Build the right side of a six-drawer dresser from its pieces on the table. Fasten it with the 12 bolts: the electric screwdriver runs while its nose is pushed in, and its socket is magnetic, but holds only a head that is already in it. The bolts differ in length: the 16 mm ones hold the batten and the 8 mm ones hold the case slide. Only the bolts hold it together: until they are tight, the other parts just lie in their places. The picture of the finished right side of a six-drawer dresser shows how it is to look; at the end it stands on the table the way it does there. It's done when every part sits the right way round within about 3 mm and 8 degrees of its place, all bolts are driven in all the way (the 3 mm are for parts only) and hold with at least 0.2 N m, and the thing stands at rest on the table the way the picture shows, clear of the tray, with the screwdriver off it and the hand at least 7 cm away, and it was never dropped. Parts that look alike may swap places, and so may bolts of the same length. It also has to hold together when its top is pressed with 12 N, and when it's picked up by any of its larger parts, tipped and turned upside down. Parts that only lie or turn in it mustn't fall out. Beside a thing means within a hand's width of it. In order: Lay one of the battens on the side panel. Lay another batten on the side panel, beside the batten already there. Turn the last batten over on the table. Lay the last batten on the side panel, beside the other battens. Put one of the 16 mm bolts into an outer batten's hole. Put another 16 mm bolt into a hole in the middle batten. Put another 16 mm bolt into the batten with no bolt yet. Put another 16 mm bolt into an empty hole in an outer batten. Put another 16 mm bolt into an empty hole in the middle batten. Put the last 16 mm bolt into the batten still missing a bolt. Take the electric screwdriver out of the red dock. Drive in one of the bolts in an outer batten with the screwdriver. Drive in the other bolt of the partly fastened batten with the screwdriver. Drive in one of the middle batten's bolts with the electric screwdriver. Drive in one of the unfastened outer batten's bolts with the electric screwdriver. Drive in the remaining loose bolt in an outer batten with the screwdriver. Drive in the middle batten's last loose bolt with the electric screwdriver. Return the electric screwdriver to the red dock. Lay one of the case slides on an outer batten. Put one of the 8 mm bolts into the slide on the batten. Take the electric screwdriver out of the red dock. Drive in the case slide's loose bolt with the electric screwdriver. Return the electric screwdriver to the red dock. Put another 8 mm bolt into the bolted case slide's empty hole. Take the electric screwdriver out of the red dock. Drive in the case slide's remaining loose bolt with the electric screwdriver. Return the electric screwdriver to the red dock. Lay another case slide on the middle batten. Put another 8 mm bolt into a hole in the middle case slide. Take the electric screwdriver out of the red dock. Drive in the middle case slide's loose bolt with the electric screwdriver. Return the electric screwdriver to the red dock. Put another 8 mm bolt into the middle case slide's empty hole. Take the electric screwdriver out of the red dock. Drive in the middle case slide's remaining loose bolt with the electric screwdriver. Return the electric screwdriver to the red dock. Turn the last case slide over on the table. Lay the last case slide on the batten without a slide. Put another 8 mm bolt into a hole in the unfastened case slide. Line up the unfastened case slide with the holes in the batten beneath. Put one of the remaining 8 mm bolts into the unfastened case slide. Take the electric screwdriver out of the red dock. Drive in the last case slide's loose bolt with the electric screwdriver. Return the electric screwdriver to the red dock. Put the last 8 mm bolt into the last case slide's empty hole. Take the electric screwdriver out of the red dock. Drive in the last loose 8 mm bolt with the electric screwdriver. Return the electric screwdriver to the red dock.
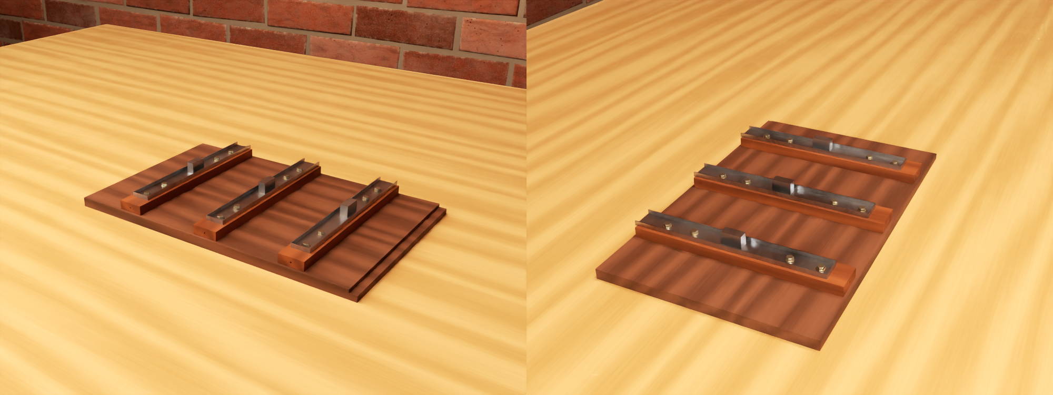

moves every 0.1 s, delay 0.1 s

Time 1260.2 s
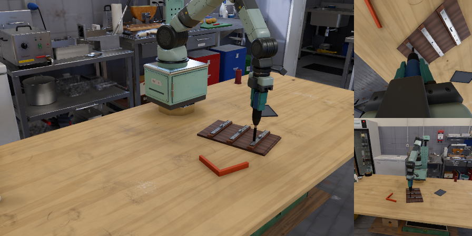C523 R582619550499600500461500592035e554508606

hold
hold
R500499500
hold
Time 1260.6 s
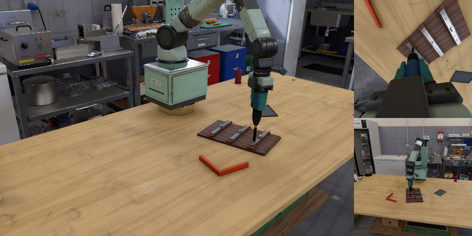C523 R582619550499600500461500592035e555509607

R501500500
hold
hold
hold
